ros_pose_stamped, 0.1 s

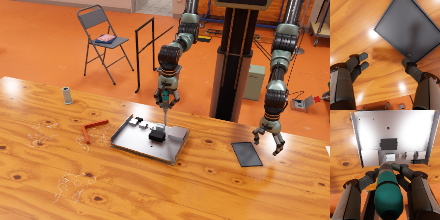R 560 -221 174, 3 -3 -100, -5 -100 2, 18, tips 0 -18 145, 12 21 146, -12 14 146. L 542 234 48, 5 8 -100, -50 -86 -10, 75, tips 0 47 146, 12 -46 147, -12 -45 146. Base. Camera 1500 81 827, -78 -26 -57, -32 95 2
right_pose: {position: {x: 0.5598, y: -0.2209, z: 0.1739}, orientation: {x: 0.999, y: -0.023, z: 0.017, w: 0.013}}
right_gripper: {position: 0.0179}
right_thumb: {thumb_x: 0.0000, thumb_y: -0.0176, thumb_z: 0.1448}
right_index: {index_x: 0.0115, index_y: 0.0205, index_z: 0.1461}
right_middle: {middle_x: -0.0115, middle_y: 0.0143, middle_z: 0.1457}
left_pose: {position: {x: 0.5419, y: 0.2337, z: 0.0479}, orientation: {x: -0.965, y: 0.259, z: -0.011, w: 0.047}}
left_gripper: {position: 0.0752}
left_thumb: {thumb_x: 0.0000, thumb_y: 0.0468, thumb_z: 0.1456}
left_index: {index_x: 0.0115, index_y: -0.0457, index_z: 0.1466}
left_middle: {middle_x: -0.0115, middle_y: -0.0454, middle_z: 0.1465}
base: {forward: 0.0000, left: 0.0000, turn_left: 0.000}

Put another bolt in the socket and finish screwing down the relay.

right_pose: {position: {x: 0.5597, y: -0.2203, z: 0.1708}, orientation: {x: 0.999, y: -0.023, z: 0.018, w: 0.013}}
right_gripper: {position: 0.0033}
right_thumb: {thumb_x: 0.0000, thumb_y: 0.0072, thumb_z: 0.1328}
right_index: {index_x: 0.0115, index_y: -0.0058, index_z: 0.1349}
right_middle: {middle_x: -0.0115, middle_y: 0.0032, middle_z: 0.1417}
left_pose: {position: {x: 0.5417, y: 0.2337, z: 0.0479}, orientation: {x: -0.965, y: 0.259, z: -0.011, w: 0.047}}
left_gripper: {position: 0.0754}
left_index: {index_x: 0.0115, index_y: -0.0461, index_z: 0.1468}
left_middle: {middle_x: -0.0115, middle_y: -0.0457, middle_z: 0.1465}
base: {forward: 0.0001, left: 0.0000, turn_left: 0.000}
